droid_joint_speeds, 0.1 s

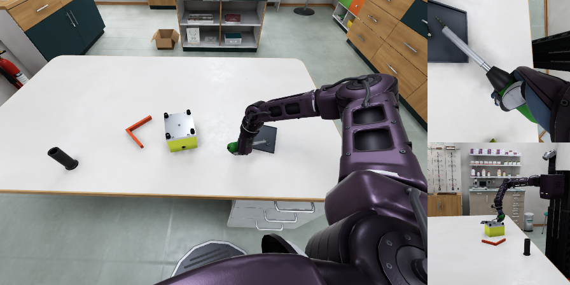R joints 87 52 -125 90 -72 48 15, 473 -235 806, 52 34 -78, -83 -1 -56, 0, tips 12 38 99, 17 36 103, 5 27 99, -10 38 102, -24 40 91. Torso joints 680. Base. Head -18 54. Camera 121 -26 1391, 56 -18 -81, -31 -95 0

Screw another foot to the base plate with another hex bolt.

[-0.06, 0.06, 0.00, 0.05, -0.02, -0.08, -0.07, 1.00, 0.000, 0.000, 0.000, 0.000, 0.000, 0.000, 0.000, 0.000, 0.000, 0.000, 0.000, 0.000, 0.000, 0.000, 0.000, 0.000, 0.000, 0.000, 0.00, 0.00, 0.00]
